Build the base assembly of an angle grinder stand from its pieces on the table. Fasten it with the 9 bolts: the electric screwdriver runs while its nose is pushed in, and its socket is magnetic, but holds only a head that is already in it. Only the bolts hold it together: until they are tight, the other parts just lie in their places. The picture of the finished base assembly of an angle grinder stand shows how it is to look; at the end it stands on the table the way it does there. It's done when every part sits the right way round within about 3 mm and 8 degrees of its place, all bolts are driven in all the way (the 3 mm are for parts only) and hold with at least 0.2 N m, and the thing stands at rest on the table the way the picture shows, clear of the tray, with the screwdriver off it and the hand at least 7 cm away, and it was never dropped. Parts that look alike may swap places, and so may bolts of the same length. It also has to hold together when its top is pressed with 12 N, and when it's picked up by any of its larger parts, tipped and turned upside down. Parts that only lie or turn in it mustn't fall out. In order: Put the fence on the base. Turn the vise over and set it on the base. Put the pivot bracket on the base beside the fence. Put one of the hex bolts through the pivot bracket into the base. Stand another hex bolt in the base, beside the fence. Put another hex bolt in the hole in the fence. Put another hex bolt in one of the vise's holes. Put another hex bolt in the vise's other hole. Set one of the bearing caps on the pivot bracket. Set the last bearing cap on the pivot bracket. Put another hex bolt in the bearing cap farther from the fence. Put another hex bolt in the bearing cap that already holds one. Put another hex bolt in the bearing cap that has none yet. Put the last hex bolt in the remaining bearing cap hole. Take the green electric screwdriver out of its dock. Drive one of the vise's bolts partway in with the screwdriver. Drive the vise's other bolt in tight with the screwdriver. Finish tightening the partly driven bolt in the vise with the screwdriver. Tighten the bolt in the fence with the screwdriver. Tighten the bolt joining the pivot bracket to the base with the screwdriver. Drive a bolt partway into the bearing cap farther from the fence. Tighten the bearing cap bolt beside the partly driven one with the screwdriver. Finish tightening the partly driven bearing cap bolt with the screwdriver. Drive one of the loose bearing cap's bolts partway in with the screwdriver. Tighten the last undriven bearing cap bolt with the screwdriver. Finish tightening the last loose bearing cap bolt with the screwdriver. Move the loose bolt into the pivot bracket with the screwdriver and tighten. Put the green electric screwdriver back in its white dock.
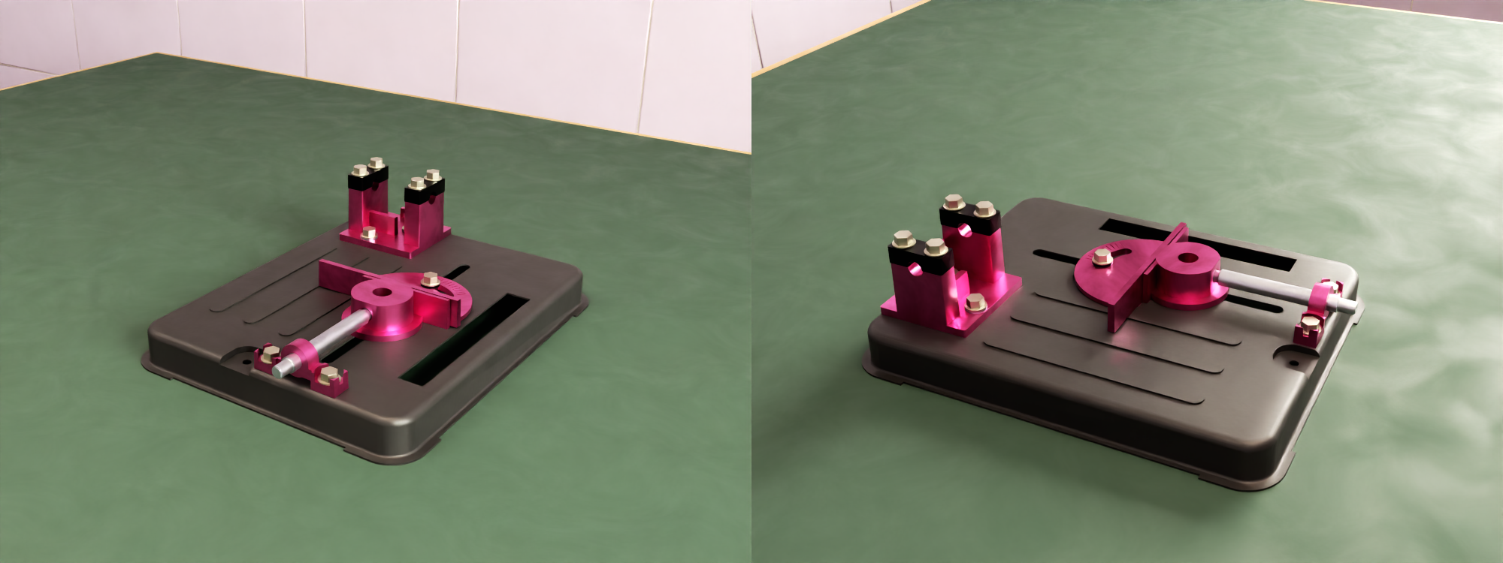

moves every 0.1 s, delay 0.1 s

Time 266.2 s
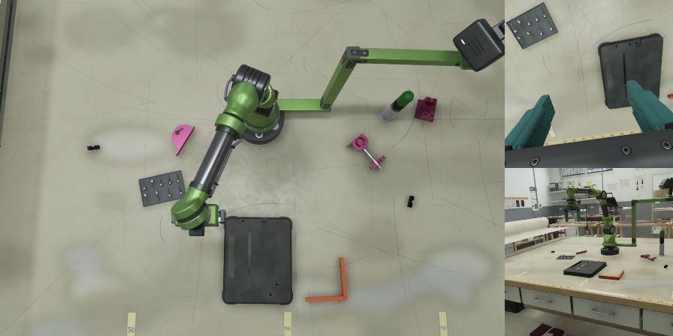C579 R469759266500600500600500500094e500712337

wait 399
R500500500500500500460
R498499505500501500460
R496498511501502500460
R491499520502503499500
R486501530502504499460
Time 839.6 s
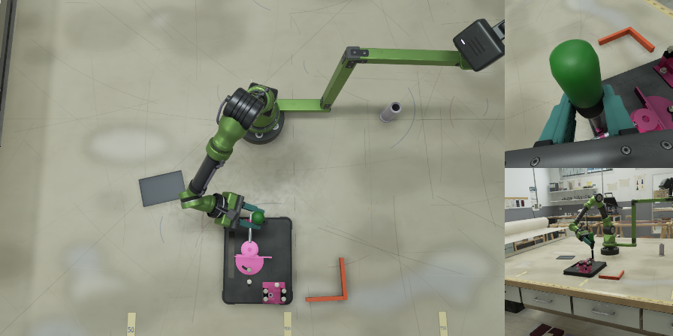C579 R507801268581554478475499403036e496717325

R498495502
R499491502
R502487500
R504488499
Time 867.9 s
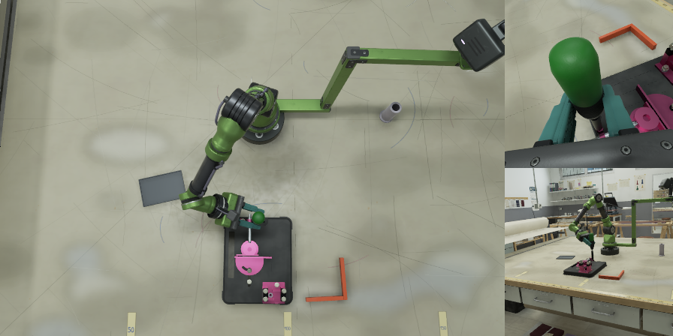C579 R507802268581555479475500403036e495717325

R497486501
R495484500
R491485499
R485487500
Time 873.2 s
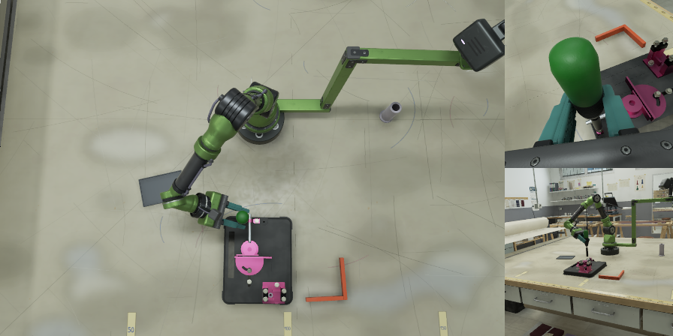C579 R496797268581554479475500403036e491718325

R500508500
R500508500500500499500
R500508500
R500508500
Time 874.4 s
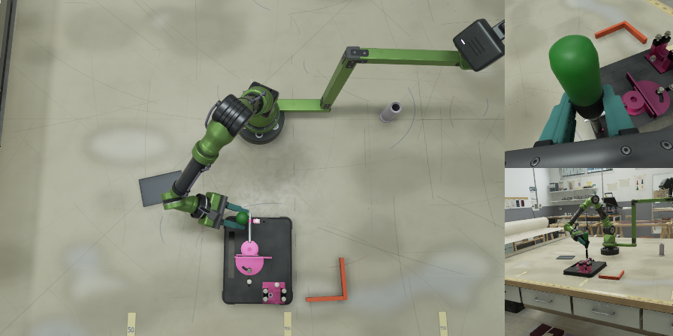C579 R495801268582553479475501403036e489720322

hold
R499505500
hold
R499505501500500502500
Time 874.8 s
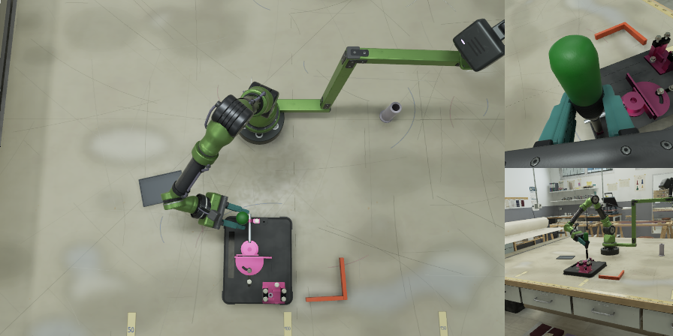C579 R496801268582553479475500403036e489720322

hold
R499503501
R499504501
hold
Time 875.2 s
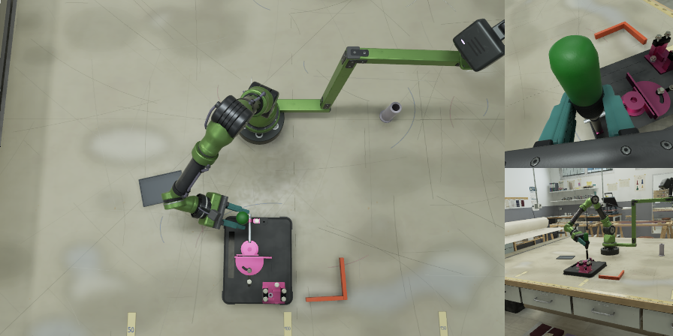C579 R496802268582553479475500403036e489720321

hold
hold
hold
Re496499504
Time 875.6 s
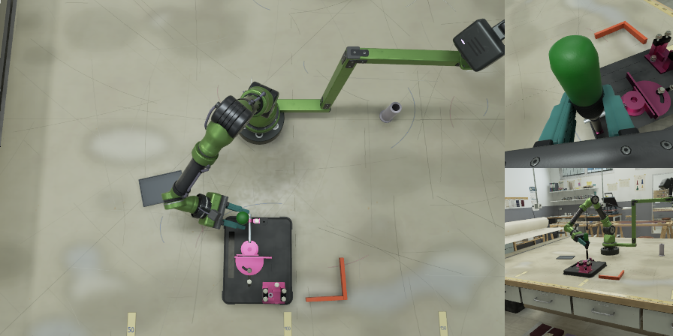C579 R496802268582553479475500403036e489720321

hold
hold
hold
R498503501
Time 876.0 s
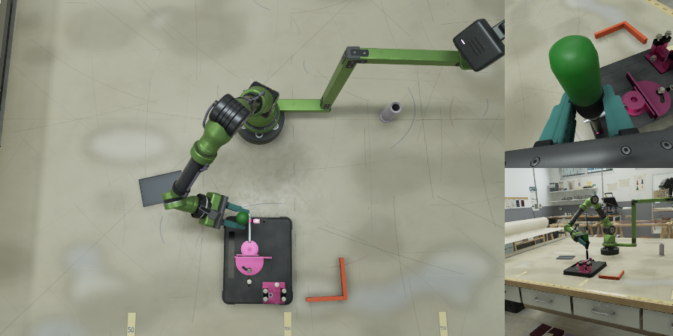C579 R496802268582553479475500403036e488720322

R498504501
hold
R499504501
hold
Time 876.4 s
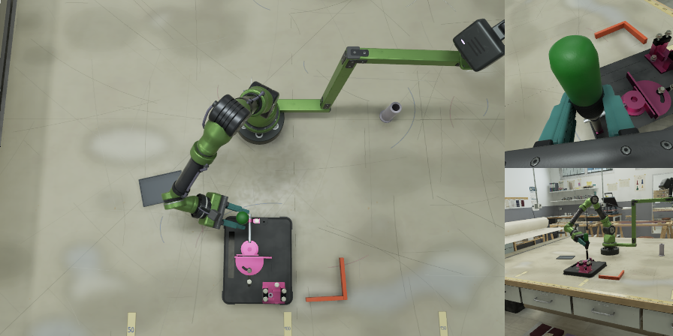C579 R496803268582552479475500403036e488720322

R499504501
hold
R499504501
hold
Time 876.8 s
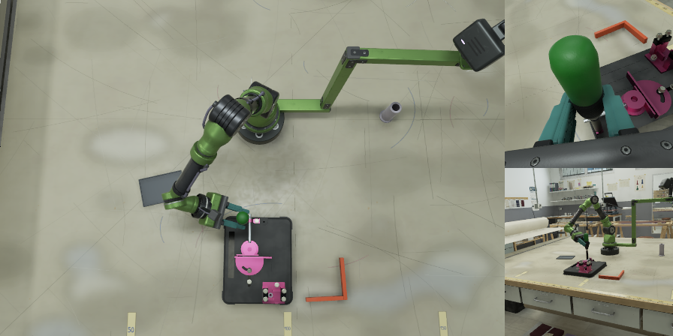C579 R496803268582553479475500403036e488720322

R499505501
hold
hold
hold
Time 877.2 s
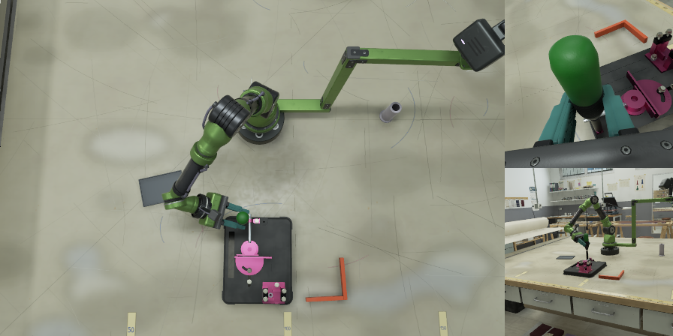C579 R496803268582553479475500403036e488720322

R499504501
R499505501
hold
hold
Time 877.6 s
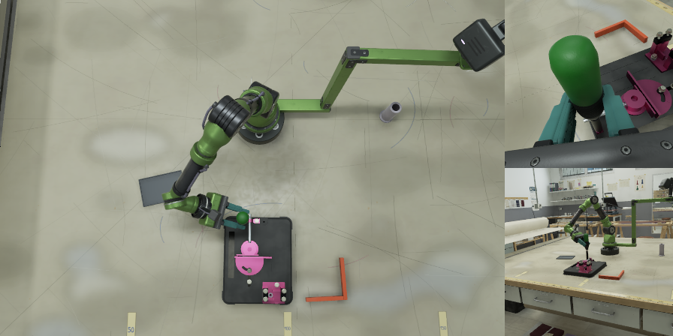C579 R496804268582553479475500403036e487720322

hold
hold
R499504501
hold
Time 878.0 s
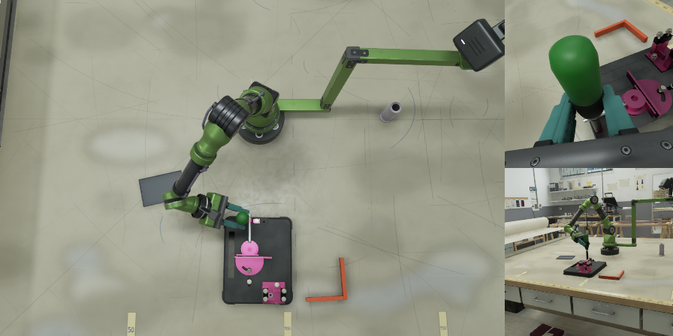C579 R496804268582553479475500403036e487720322

hold
R499504500
R499505500
hold
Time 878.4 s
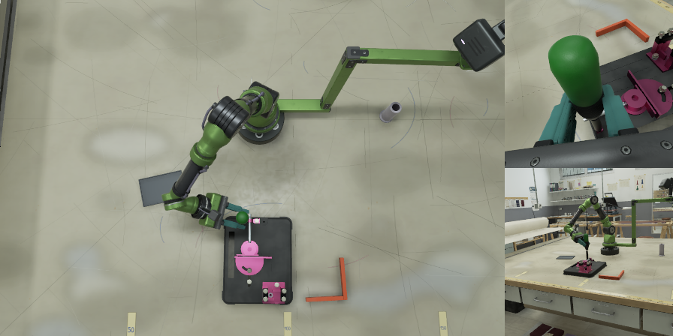C579 R496804268582553480476500403036e487721321

hold
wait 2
R500505501
hold
hold
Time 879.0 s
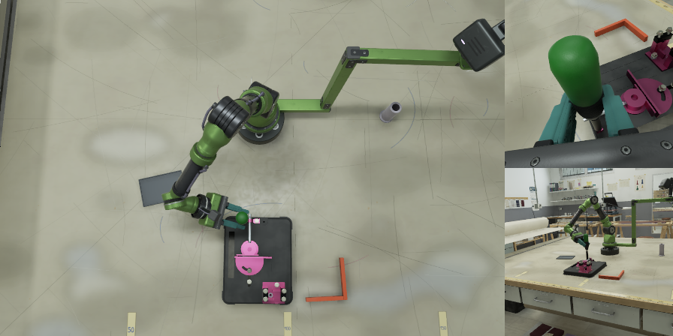C579 R496804268582553479475501403036e487721321

hold
hold
hold
hold
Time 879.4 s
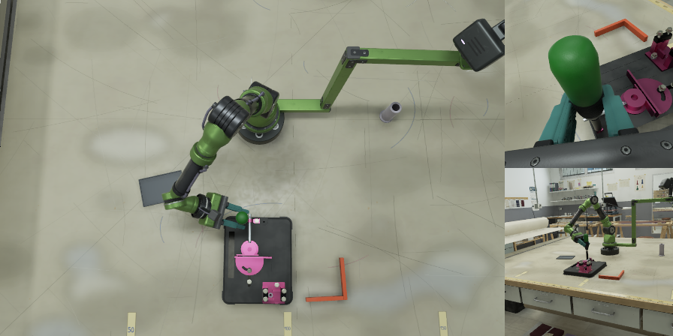C579 R496804268582553479475500403036e487721321

hold
hold
hold
hold
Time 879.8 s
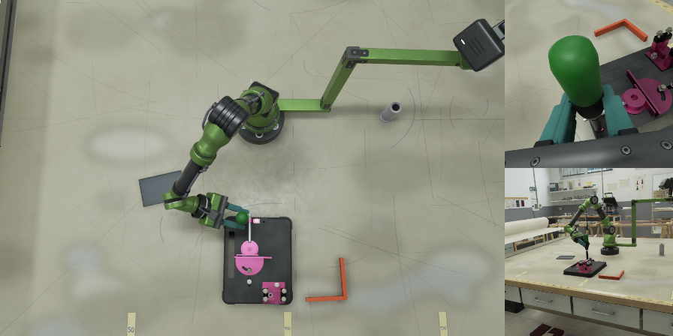C579 R496804268582553479475500403036e487721321

hold
hold
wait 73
R499503501
R499501501
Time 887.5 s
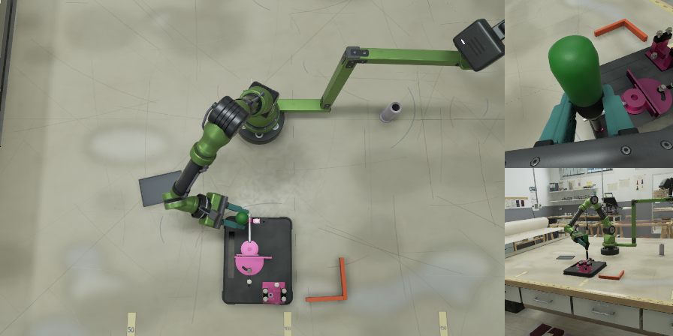C579 R496804268582553479475500403036e487721321

R499497501
R499493501
R501490500
R504487500
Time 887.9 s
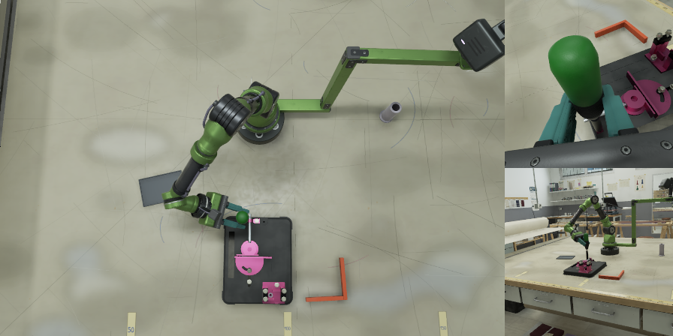C579 R496801268582554479475500403036e489719323

R511489500500500500500
R518492500
R520496499500500499500
R520499499
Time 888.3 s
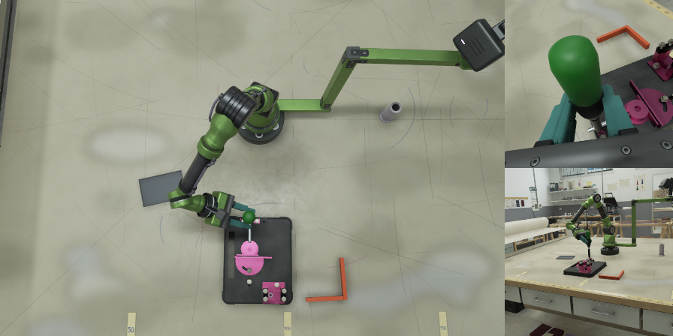C579 R502798268582554479475500403036e492717327

R515501500499500499500
R508501500
R504500500
hold
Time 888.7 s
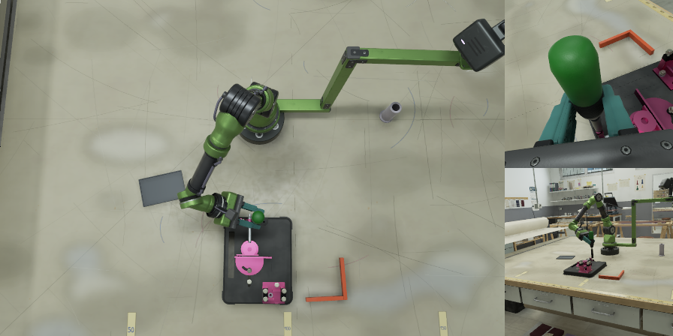C579 R507799268582553478475500403036e494716327

hold
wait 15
R499500500
R499503500
R499505500500501499500
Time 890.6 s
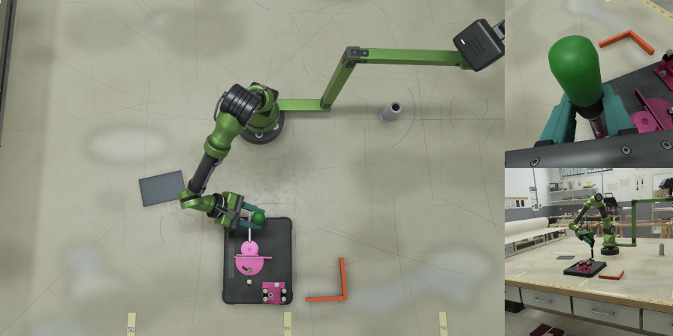C579 R507799268582553478475500403036e494717327

R499507500
R499508501
R500507501
R500507501
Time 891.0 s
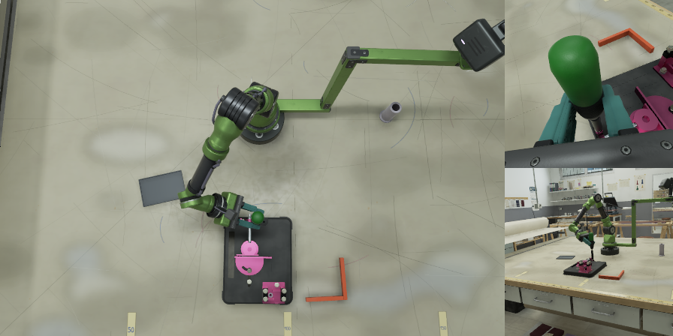C579 R507802268582552477474500404036e493717325

R500504501
hold
hold
R502504500
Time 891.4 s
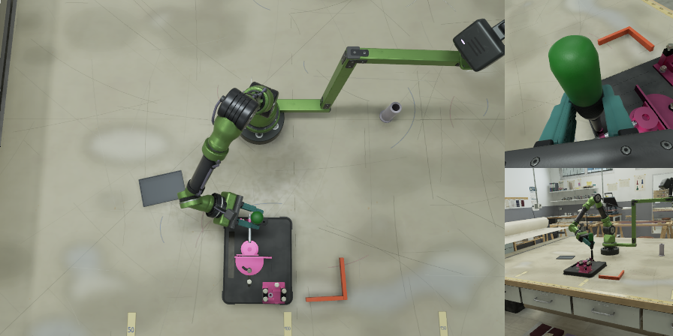C579 R506802268582552478474500403036e493717325

R500504500500500502500
R500502500
R499503501500500503500
R499504501
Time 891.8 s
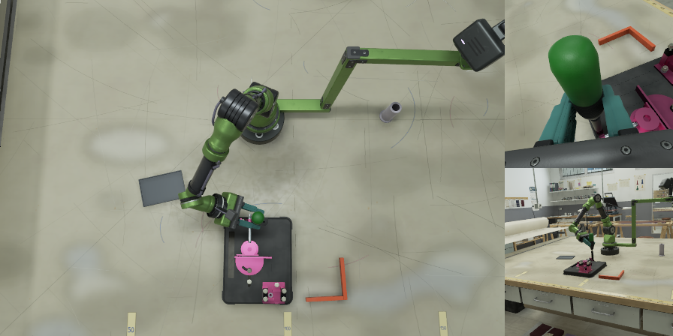C579 R507803268582553478474500403036e493718325

hold
R498504501
R498504501
R499505501
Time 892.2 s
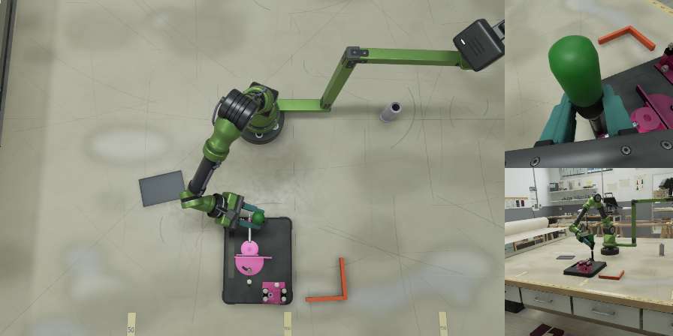C579 R507803268582553478474500403036e493718325

hold
hold
hold
R498504501
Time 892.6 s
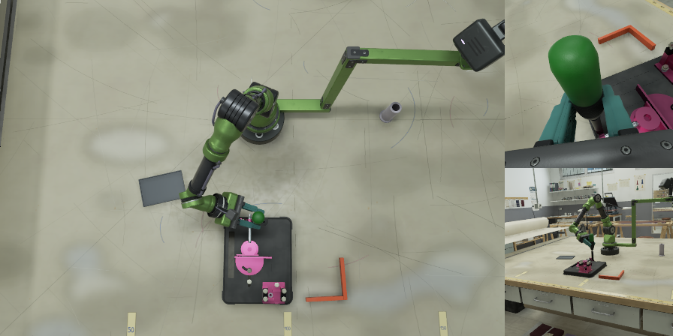C579 R507804268582553478474500404036e493718324

hold
hold
R499504500
hold
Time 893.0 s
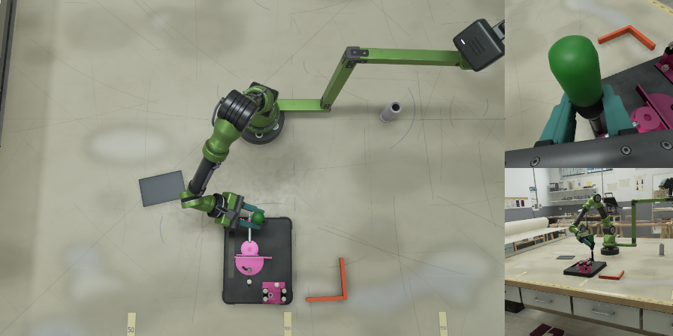C579 R507804268582553478474500404036e493718324

R499504501
hold
hold
hold
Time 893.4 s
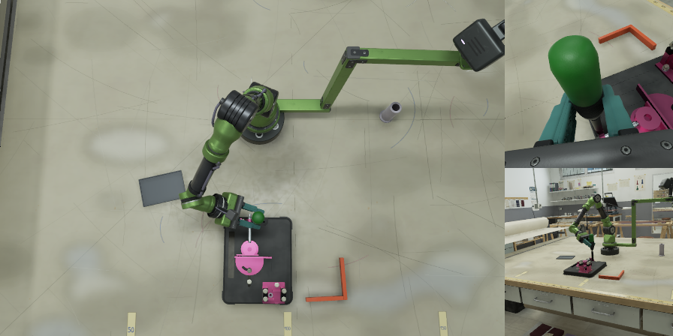C579 R507804268582553478474500403036e493718324

hold
hold
hold
hold
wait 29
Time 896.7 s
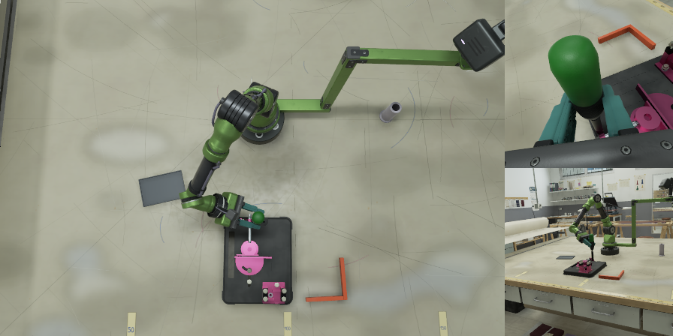C579 R507804268582553478474500404036e493718324

hold
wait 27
R499502500
R499499500
R498494501
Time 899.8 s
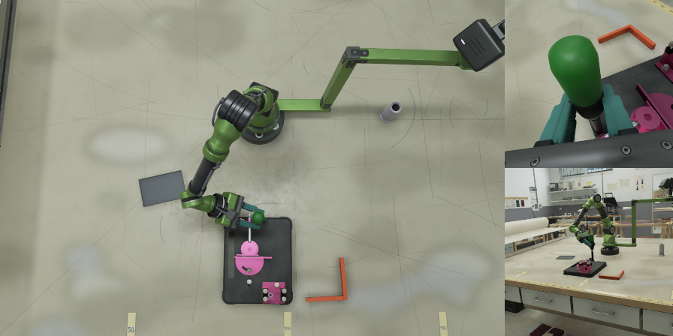C579 R507804268582553478474500403036e493718325

R498490500
R498483495
R497479489
R498481479
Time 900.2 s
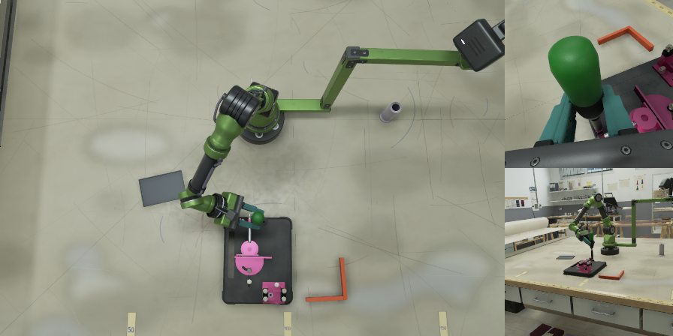C579 R506800267581555478474500404036e494716327

R497485469
R496489459500500499500
R495494452499500498500
R495498450
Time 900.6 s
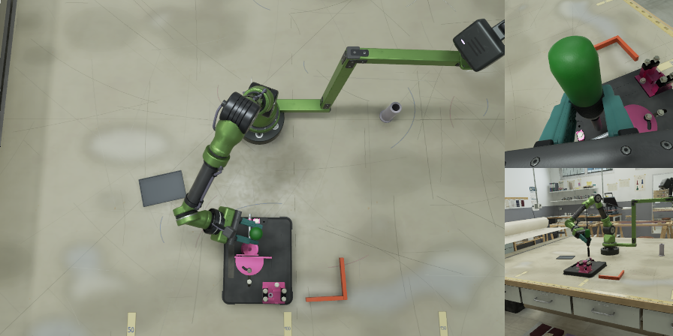C579 R505793251581554479474500403036e492721318

R494500451
R495503458
R496505468499501499500
R498505479
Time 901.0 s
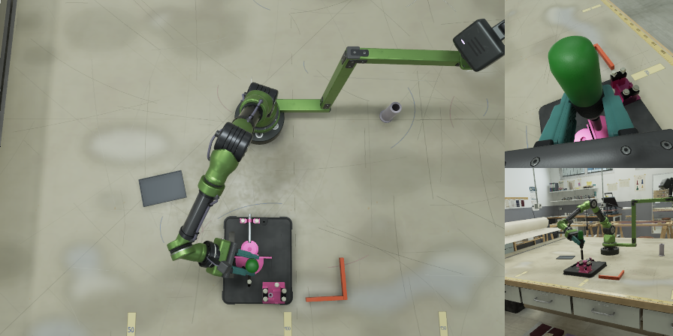C579 R502793234582554479475500403036e489729307

R499504488
R500502495
hold
R500500500500500499500
